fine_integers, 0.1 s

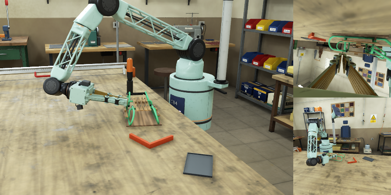R 681 155 105, -64 75 -16, -76 -65 0, 6. Base. Camera 1497 1235 547, -64 -71 -30, -75 66 1
68064,15496,10519,-18595,8639,15865,569,0,0,0

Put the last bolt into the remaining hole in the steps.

68070,15092,8320,-18541,8526,16024,0,4,-1,-1
